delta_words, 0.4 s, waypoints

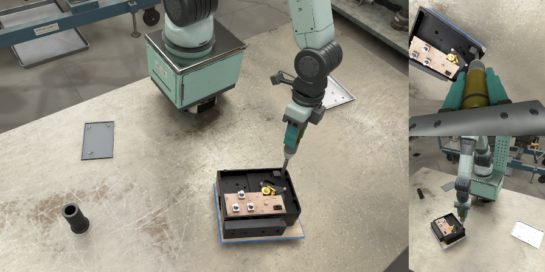R 275 603 466, 7 99 -13, 65 6 76, 33. Camera 829, 6 80 60, 100 -8 0

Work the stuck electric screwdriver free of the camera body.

R left 2 up 5 near 1 tipnear 2 tipleft 1 close 10
